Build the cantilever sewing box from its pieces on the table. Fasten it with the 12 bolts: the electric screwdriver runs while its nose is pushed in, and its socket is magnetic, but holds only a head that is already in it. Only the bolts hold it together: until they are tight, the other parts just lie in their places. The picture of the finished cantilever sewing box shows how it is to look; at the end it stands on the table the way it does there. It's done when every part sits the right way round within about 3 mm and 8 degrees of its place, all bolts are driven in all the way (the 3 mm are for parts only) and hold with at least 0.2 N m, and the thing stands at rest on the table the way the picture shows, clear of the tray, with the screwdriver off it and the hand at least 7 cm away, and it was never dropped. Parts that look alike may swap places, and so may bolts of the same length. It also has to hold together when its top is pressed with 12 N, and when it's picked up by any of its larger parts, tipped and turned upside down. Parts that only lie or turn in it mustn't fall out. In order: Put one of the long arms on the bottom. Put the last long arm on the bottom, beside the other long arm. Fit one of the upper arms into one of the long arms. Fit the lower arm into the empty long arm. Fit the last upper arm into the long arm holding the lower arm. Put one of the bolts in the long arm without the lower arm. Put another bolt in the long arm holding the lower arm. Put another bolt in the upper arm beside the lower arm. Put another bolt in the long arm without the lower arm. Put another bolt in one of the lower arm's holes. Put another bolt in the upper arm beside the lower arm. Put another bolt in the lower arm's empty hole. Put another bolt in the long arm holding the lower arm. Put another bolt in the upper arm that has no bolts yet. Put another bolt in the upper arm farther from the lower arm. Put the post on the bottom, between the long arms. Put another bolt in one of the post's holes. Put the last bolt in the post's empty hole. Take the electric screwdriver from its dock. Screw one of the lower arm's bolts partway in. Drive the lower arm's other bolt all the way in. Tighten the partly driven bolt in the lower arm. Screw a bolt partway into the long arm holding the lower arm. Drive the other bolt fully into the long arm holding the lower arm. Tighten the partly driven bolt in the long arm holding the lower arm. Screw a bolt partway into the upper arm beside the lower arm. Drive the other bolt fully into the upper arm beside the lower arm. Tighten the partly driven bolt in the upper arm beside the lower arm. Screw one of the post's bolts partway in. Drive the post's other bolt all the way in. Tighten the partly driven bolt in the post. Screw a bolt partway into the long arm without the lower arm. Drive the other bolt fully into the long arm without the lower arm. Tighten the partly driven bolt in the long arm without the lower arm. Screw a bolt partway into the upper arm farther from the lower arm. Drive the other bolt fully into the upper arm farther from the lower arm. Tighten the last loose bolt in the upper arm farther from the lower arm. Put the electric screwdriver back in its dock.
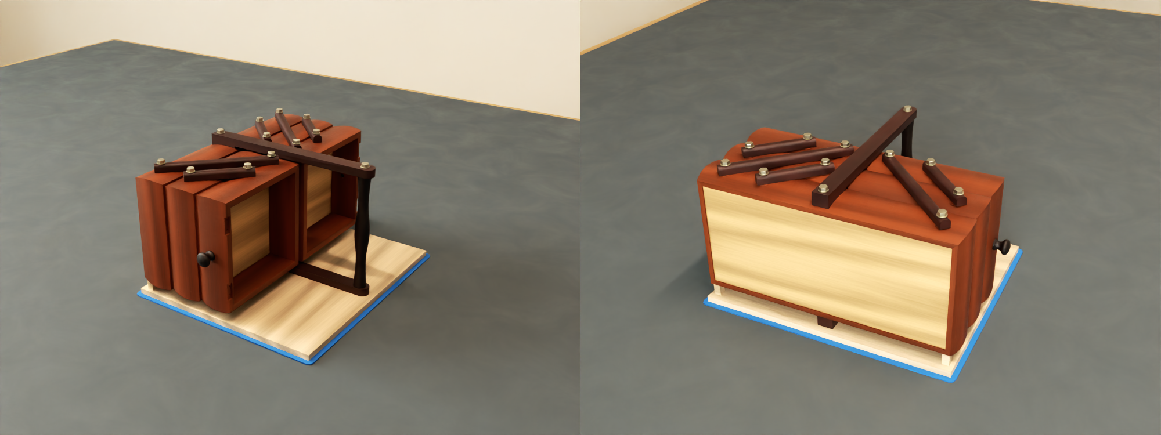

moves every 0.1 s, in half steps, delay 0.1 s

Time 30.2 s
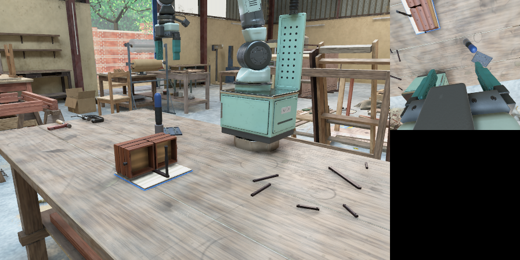C515 R474504543500600499430500572094e547410554

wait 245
R500498500
R500486500
R501474498500498500500
R508478482499486502500
R518496465495472503494
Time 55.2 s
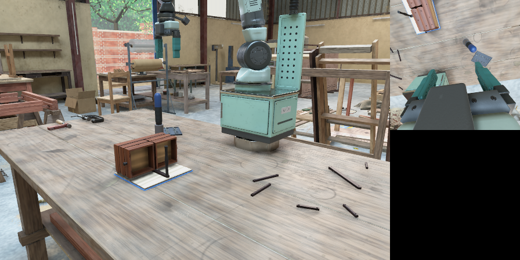C515 R474501543500600499430500571094e548410554

R526524446493458504500
R534546434491450504500
R538558427489446505496
R540558429487444505500
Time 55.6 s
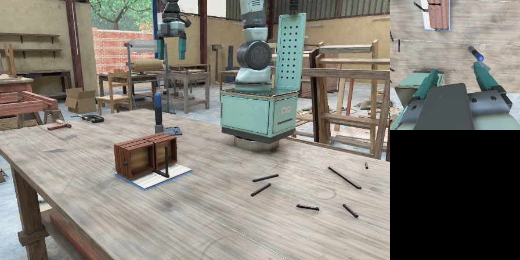C515 R479505532498600494413501549088e551409553

R544558428486442503496
R549558429488442503500
R549558431488444501496
R551558430487444499500
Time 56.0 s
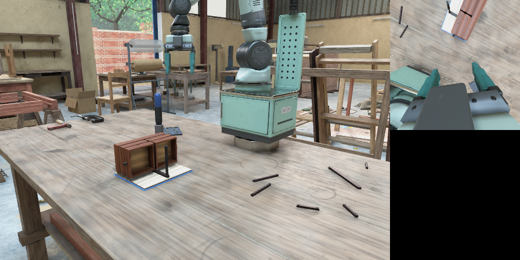C515 R488517517499599485401501510080e549410551

R553558432487444499496
R558558433487444497500
R559556436486444495496
R561558436486442495500
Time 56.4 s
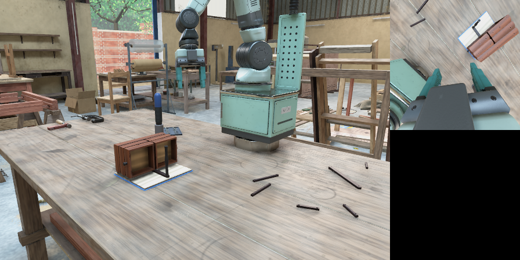C515 R499529503508597478405501470072e540412546

R562556440488444495496
R566556443490444492500
R567556445490446492497
R569558446491444490496
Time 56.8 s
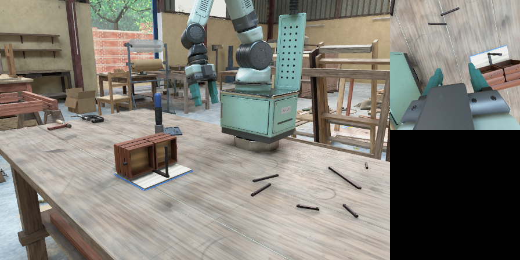C515 R513541490522595476425501434064e527417539

R566556449493444489500
R568556451493444489500
R571556452493444489500
R572556456495444489500
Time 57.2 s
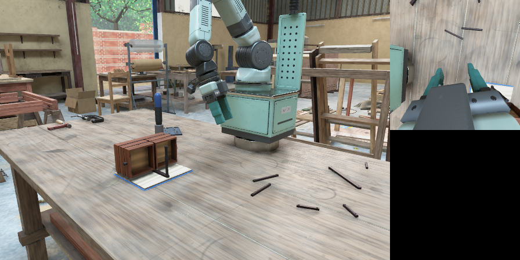C515 R527554479538591484458501409060e513428527

R573556460497446488500
R572556464499446488500
R569552469500448490500
R563550472500452490500
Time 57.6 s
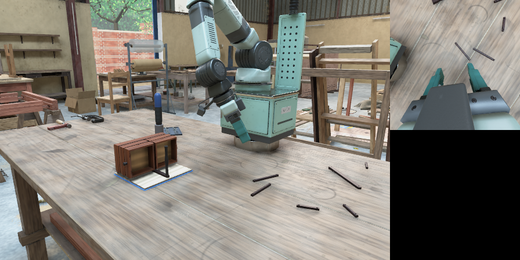C515 R543566471549587500498501400060e507443510

R557546474500458490500
R552546477502460491500
R545544481502466493500
R534542486501472494500
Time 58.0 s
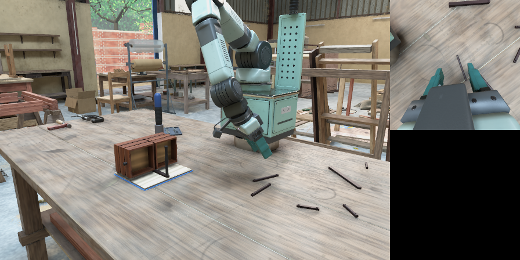C515 R556576465553583517530500405060e509457494

R522542490501482496500
R511540493500492498500
R503536497500498500500e506528482
R500528500
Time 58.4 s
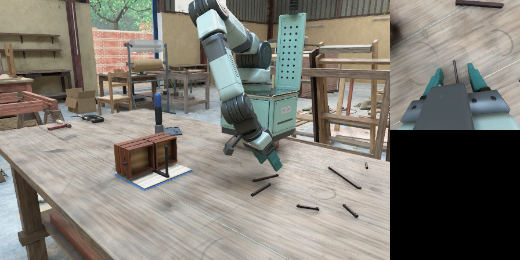C515 R561585463552581525544500410060e512467486

R500520500
R498514499
hold
R500502500
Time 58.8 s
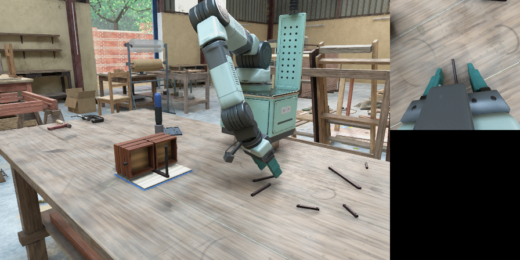C515 R561589463552581526544500410060e512471484

hold
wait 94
R500500500500500500495
R498502500498500507500
R496502499493500514494
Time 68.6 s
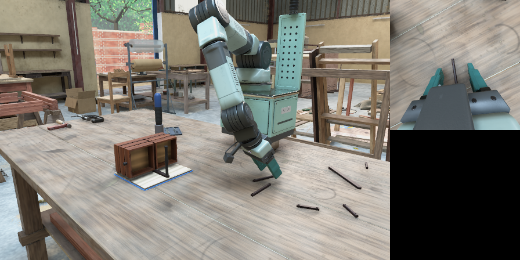C515 R561590463552582525544500410060e512471484

R496502499487500524494
R494504499485500530500
R491504498482500535494
R489502498482500537500
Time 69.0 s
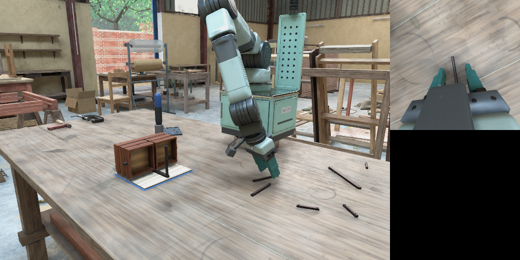C515 R560590463538590518544500410049e520464483

R491500498484500535494
R493500498485500530500
R493500498488500526494
R496500499489500523500
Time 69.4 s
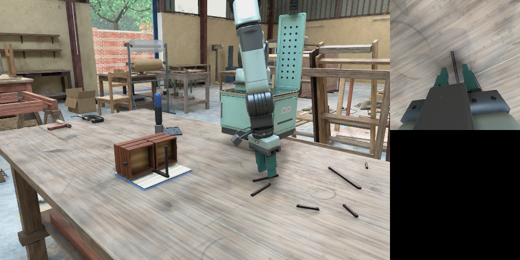C515 R558591462515599507544500410037e540455479

R496504499492500518494
R496508501493500514500
R498510499496500509494
R500510500
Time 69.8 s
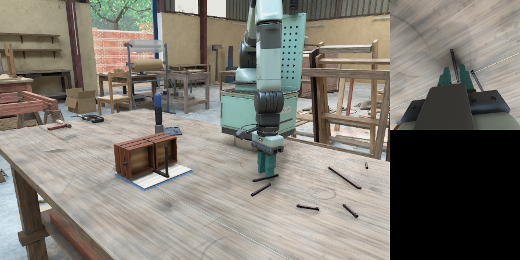C515 R557592462502600500544500410025e555453478

R500508500
hold
hold
hold
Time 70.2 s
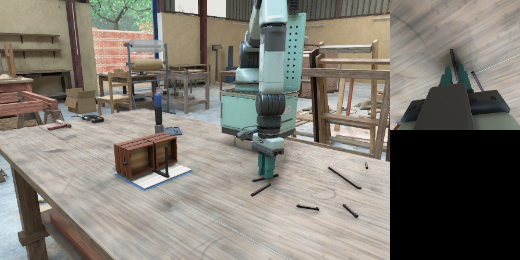C515 R557593462500600500544500410019e557454477

R500500500500500500503
hold
R500500500500500500497
hold
hold
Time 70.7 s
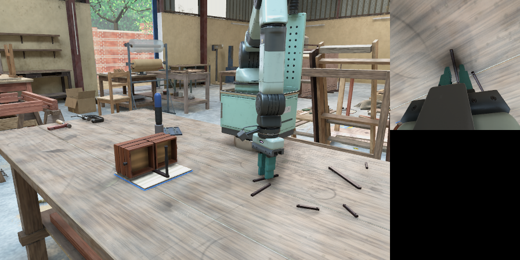C515 R557593462500600500544500410022e557454477

hold
hold
R500504500
R502510500
R502512500
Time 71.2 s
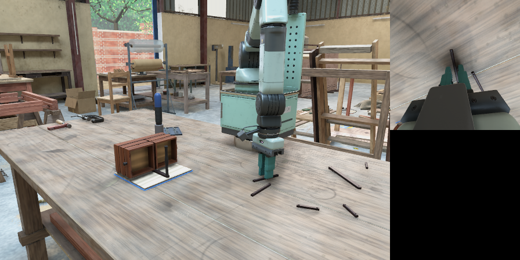C515 R557593462500600500544500410018e557454476

R500510500
R500506500
hold
R500502500500500500494
